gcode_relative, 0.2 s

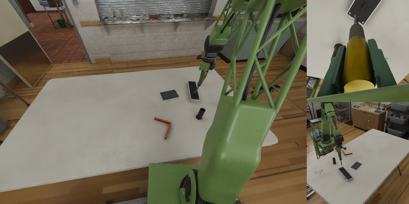R 714 -135 240, -1 -4 -100, 71 -70 2, 34. Base. Head 2 48. Camera 19 197 747, 67 2 -74, 3 -100 0

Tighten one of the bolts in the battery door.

G91 G1 X25.5 Y2.0 Z-7.2 A-1.4 B0.8 C12.0 S0.0
